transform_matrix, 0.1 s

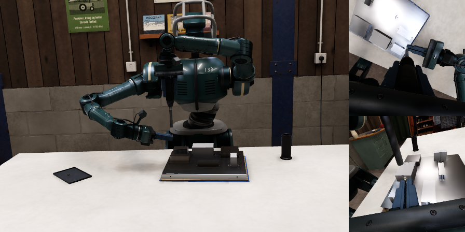R 383 -111 878, -26 93 -27, 96 27 0, 2. L 379 -101 1061, 0 0 -100, 26 -97 0, 32. Base. Camera 1792 35 1279, -97 -8 -21, -8 100 -5
right matrix: -0.071 0.964 -0.257 0.383 0.258 0.267 0.928 -0.111 0.963 0.000 -0.268 0.878; gripper: 0.002
left matrix: 0.967 0.256 -0.001 0.379 0.256 -0.967 0.003 -0.101 0.000 -0.003 -1.000 1.061; gripper: 0.032
base: 0.000 0.000 0.000

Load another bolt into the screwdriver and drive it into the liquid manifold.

right matrix: -0.080 0.954 -0.289 0.383 0.256 0.300 0.919 -0.111 0.963 0.000 -0.268 0.890; gripper: 0.000
left matrix: 0.967 0.256 -0.001 0.379 0.256 -0.967 0.003 -0.101 0.000 -0.003 -1.000 1.062; gripper: 0.015
